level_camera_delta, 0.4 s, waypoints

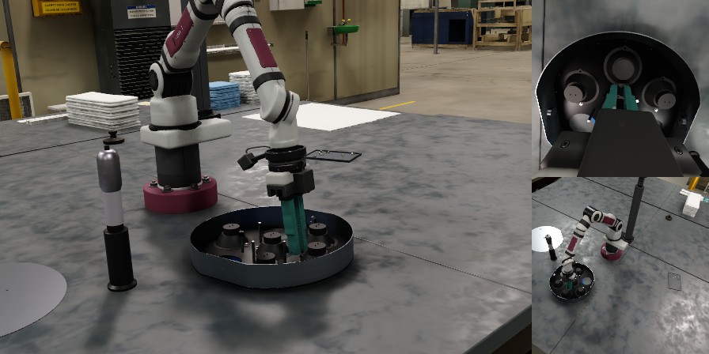R 37 402 991, 9 99 -7, -60 0 -80, 12. Camera 435, -1 27 96, 100 5 0

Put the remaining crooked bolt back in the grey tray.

R500508500500500500500
